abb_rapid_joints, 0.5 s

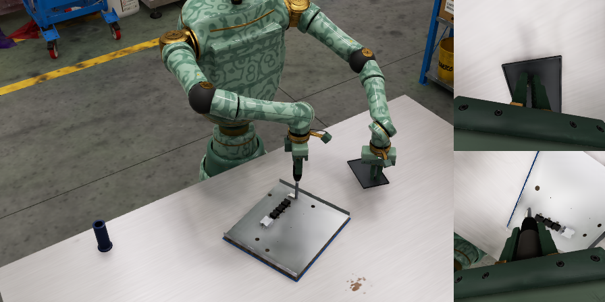R joints 99 16 -105 81 -112 89 -22, 522 -64 166, -1 1 -100, 86 -51 -1, 29. L joints 73 25 -86 54 -129 85 147, 583 229 19, 0 0 -100, -64 -77 0, 9. Torso joints 327. Base. Camera 1606 -897 1380, -68 36 -64, 51 86 -5
T_ROB_R: MoveAbsJ [98.6,16.3,-105.4,80.7,-112.3,89.3,-22.0], vmax, fine, tool0;
T_ROB_R: g_MoveTo 29.4;
T_ROB_L: MoveAbsJ [72.7,24.6,-86.3,54.1,-129.2,84.9,147.1], vmax, fine, tool0;
T_ROB_L: g_MoveTo 9.4;
Set_torso [327.0];
Set_base [0.0,0.0,0.0];

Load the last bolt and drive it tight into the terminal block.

T_ROB_R: MoveAbsJ [98.2,16.3,-105.5,80.5,-112.5,89.0,-21.9], vmax, fine, tool0;
T_ROB_R: g_MoveTo 0.3;
T_ROB_L: MoveAbsJ [72.3,24.3,-86.2,53.4,-129.2,84.3,147.0], vmax, fine, tool0;
T_ROB_L: g_MoveTo 9.7;
Set_base [0.0,0.1,0.0];
